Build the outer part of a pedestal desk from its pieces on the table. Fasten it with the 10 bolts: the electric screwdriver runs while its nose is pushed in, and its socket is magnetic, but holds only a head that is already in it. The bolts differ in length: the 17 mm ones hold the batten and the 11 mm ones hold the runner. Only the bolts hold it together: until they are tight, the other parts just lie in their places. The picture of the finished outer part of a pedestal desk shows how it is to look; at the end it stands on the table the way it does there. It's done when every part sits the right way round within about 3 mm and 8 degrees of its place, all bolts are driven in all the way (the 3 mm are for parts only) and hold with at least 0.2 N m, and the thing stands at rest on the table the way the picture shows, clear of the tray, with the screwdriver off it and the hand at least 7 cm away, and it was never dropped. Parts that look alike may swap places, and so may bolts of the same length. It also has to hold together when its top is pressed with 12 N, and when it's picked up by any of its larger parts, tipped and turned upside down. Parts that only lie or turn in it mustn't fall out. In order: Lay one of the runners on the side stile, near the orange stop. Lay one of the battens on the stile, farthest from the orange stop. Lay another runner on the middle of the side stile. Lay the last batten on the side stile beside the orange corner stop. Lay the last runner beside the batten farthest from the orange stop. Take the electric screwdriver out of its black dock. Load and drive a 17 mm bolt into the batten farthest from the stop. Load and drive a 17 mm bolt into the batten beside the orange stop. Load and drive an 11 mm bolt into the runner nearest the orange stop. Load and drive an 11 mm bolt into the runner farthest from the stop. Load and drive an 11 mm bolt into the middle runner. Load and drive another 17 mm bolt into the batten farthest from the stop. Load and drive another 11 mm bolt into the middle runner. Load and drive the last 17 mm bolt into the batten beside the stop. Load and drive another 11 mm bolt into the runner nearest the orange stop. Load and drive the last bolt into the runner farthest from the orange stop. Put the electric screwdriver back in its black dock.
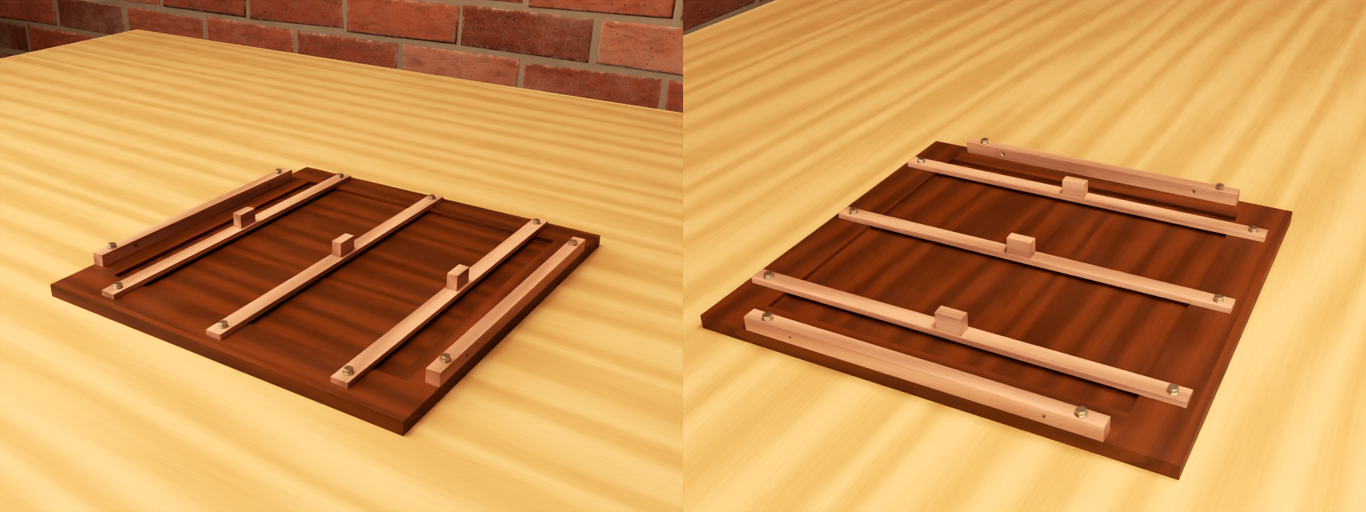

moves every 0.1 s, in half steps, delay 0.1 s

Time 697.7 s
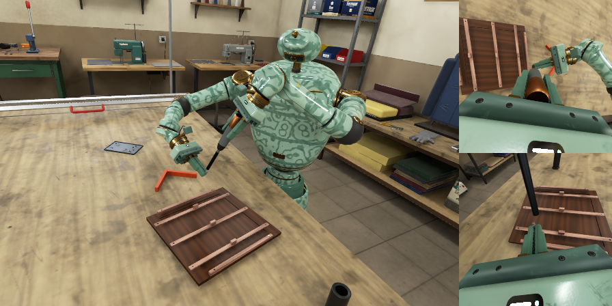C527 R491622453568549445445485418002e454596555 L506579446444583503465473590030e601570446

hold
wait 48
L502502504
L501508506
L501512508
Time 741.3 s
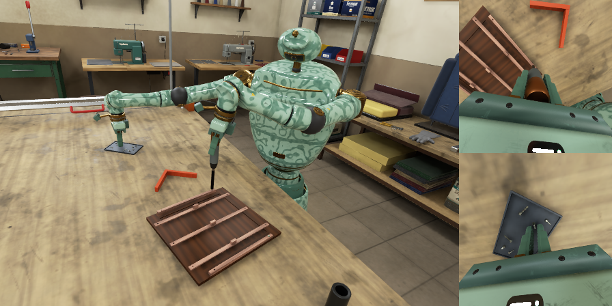C527 R383646543500600500452500588010e450589574 L496602458481598507524498597030e576570464

R500498500500500500491 L500504500
hold
R502500499
L500506500
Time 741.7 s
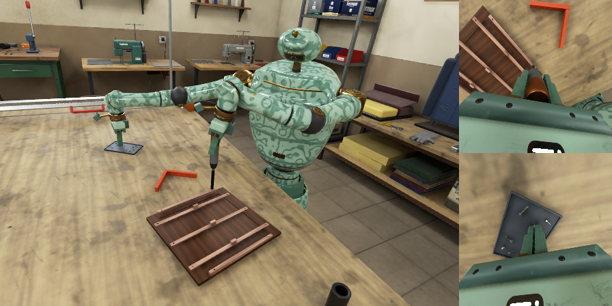C527 R383646543500600500452500588002e450589573 L496602458481598507524498597030e576570464

hold
R500492500
R501480497
R514468487499514498500
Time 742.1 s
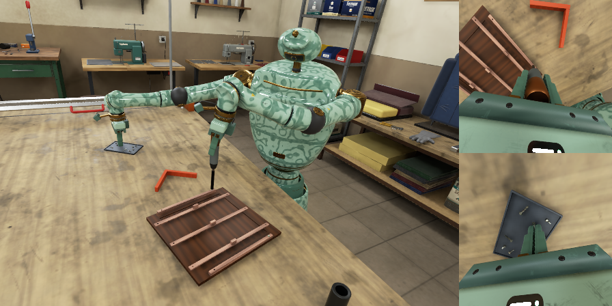C527 R384645543500600500452500588002e450589574 L496602458481598507524498597030e576570464

R530460472496532495500
R543460458494548492500 L501506502
R549464447495560487500
R557470439496566486500
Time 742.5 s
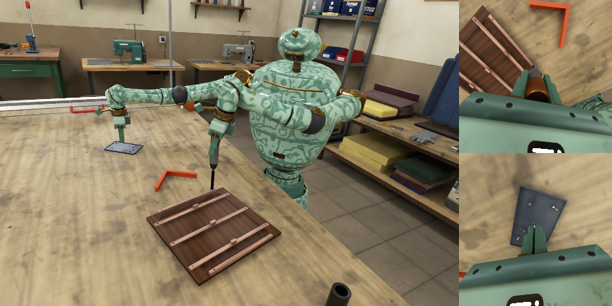C527 R389638538502600497473503596002e450589577 L496603458481598506524498597030e576570464

R564476436498566486500
R564480436497566484500 L500504500
R558480432497568482500 L500506500
R554482433498568481500
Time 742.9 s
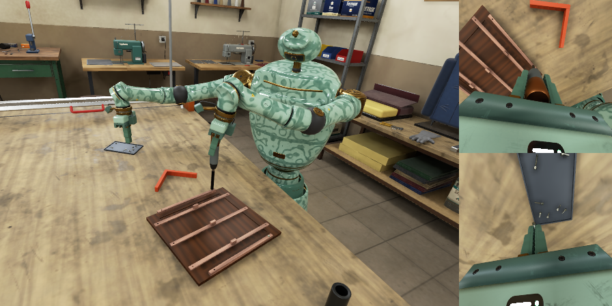C527 R401632524510599492522505597002e449589577 L496603458480598507524498597030e576570464

R556484433501566482500
R559484434503566481500
R561482433504566479500
R559478434504564479500
